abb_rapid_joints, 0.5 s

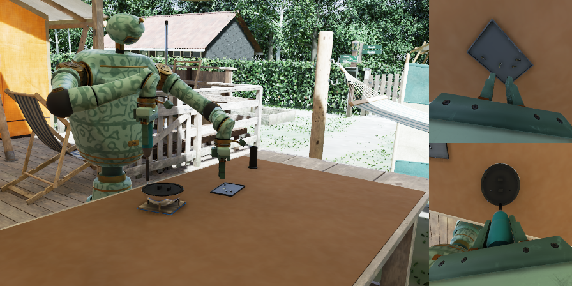R joints 80 41 -68 117 131 -132 89, 425 -170 238, 0 0 -100, 51 -86 0, 38. L joints 63 23 -67 78 94 -110 127, 532 139 66, 0 -1 -100, 69 -72 1, 24. Torso joints 324. Base. Camera 1463 -1126 522, -60 78 -20, 79 61 3
T_ROB_R: MoveAbsJ [79.9,41.4,-68.3,116.9,130.7,-131.6,89.3], vmax, fine, tool0;
T_ROB_R: g_MoveTo 37.5;
T_ROB_L: MoveAbsJ [63.4,23.0,-66.6,77.6,94.1,-110.2,127.0], vmax, fine, tool0;
T_ROB_L: g_MoveTo 23.8;
Set_torso [324.5];
Set_base [0.0,0.0,0.0];

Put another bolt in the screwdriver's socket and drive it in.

T_ROB_R: MoveAbsJ [80.1,41.4,-68.4,116.9,130.9,-131.7,89.4], vmax, fine, tool0;
T_ROB_R: g_MoveTo 27.5;
T_ROB_L: MoveAbsJ [62.0,22.3,-66.9,75.1,91.3,-107.8,128.5], vmax, fine, tool0;
